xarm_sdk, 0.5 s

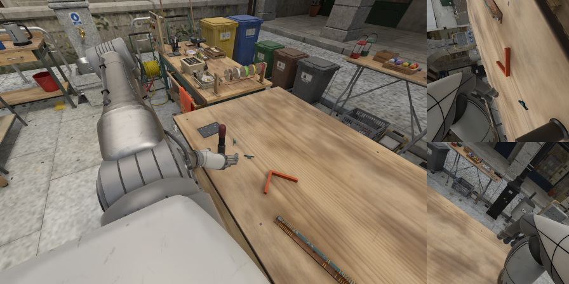R 664 -174 577, 0 0 -100, 100 0 0, 104, tips 9 -10 133, 25 112 135, 7 113 135, -11 113 131. L 356 500 135, 63 61 -48, -66 75 8, 104, tips 9 10 133, 25 -112 135, 6 -113 135, -11 -113 131. Base. Head 62 44. Camera 93 74 704, 33 64 -70, 88 -47 0
right.set_servo_cartesian([664.0, -174.4, 576.8, -179.8, 0.0, 90.1])
right.set_gripper_position(850)
right.move_thumb(8.8, -9.9, 133.1)
right.move_index(24.9, 112.2, 134.9)
right.move_middle(6.5, 112.7, 135.3)
right.move_ring(-11.4, 113.1, 131.3)
left.set_servo_cartesian([355.5, 499.6, 134.6, 170.7, 61.0, -146.6])
left.set_gripper_position(850)
left.move_thumb(8.8, 10.0, 133.1)
left.move_index(24.9, -112.4, 134.9)
left.move_middle(6.5, -112.7, 135.3)
left.move_ring(-11.3, -113.2, 131.3)
base.move(0.0, 0.0, 0.0)
head.move(62.1, 44.0)

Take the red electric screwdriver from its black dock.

right.set_servo_cartesian([664.0, -174.1, 576.8, -179.8, 0.0, 90.0])
left.set_servo_cartesian([349.8, 544.3, 128.5, 121.3, 83.3, -198.8])
left.move_thumb(8.8, 9.9, 133.1)
left.move_middle(6.5, -112.6, 135.3)
head.move(61.9, 44.0)
